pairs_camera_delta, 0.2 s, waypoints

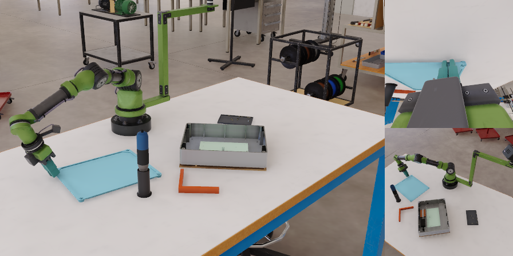R -473 149 1641, 30 73 61, -73 -23 64, 6. Camera 803, 0 -92 -39

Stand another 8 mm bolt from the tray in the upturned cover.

position x=+0 y=+3 z=+0 rotation rx=-0.1 ry=+0.0 rz=+0.1 grip=-1
